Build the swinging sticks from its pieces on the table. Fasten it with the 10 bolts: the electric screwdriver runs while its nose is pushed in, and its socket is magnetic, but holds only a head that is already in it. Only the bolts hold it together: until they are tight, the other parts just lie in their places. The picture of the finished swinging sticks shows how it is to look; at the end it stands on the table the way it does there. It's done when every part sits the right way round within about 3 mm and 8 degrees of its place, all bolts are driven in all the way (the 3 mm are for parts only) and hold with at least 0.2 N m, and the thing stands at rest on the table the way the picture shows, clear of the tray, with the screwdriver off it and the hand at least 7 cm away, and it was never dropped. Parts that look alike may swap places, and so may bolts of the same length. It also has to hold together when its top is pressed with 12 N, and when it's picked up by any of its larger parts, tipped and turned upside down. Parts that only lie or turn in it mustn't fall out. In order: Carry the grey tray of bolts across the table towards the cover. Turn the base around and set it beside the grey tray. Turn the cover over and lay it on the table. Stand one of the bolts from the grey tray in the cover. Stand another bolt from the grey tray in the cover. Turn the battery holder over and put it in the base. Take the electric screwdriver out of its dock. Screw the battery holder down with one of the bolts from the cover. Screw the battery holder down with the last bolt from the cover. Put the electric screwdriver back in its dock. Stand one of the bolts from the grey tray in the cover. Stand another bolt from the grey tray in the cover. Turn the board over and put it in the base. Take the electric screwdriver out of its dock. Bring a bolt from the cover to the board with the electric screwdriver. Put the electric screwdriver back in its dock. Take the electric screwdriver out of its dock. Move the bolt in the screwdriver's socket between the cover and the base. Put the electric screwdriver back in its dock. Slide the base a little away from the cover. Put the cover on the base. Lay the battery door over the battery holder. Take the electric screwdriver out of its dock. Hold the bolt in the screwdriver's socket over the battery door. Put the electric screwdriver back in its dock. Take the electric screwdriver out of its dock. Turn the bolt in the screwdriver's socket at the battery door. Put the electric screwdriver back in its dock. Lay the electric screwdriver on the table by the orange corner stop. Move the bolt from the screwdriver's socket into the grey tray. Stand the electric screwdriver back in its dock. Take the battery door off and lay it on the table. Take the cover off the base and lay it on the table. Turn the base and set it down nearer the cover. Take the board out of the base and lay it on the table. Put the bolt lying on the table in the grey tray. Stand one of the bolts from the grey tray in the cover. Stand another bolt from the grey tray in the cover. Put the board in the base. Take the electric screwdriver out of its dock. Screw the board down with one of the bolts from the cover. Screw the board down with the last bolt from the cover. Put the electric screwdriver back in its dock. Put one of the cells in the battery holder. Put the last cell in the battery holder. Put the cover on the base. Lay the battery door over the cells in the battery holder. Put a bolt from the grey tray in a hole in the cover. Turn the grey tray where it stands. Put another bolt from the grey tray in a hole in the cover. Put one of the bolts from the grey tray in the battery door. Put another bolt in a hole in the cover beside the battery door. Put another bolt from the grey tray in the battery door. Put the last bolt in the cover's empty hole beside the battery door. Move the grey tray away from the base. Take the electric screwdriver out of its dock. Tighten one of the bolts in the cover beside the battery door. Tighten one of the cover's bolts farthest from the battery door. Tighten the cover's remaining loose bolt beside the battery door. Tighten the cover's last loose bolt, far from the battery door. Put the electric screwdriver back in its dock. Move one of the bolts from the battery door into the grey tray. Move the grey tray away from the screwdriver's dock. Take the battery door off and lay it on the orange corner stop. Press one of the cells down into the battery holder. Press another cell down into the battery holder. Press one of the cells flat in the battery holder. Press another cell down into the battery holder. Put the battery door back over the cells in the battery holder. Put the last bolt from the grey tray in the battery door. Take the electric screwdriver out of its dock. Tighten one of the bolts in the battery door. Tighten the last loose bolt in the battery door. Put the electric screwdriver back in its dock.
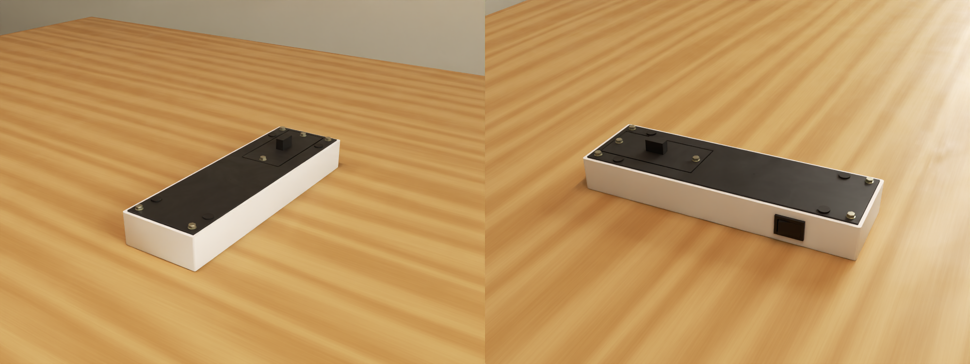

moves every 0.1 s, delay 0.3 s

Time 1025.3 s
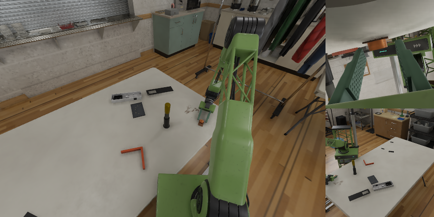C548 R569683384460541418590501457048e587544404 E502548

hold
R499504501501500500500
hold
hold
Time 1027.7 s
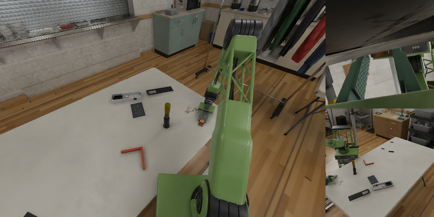C548 R570684384461540417591501458035e586546406 E502548

R498470516504500494500
R496482530508500489500
R495496543512501484500
R492503550514501482500
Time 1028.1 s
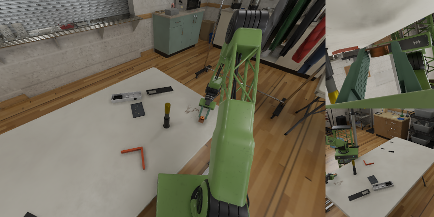C548 R569674386462545419590499457035e584538401 E502548

R491505552515501482500
R491506553516502481500
R493506553516503481500
R494506556517503482500
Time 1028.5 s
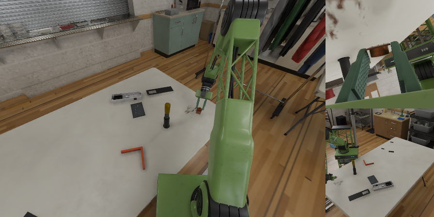C548 R566672405475566429588486455035e574528396 E502548

R494506558517502482500
R493505557517502482500
R493505557518503482500
R492503555518503483500
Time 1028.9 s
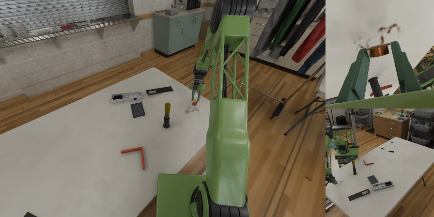C548 R563675430493585448580474446035e562525395 E502548

R490502555518503483500
R491503556519503483500
R491502556519503484500
R491500555520503484500
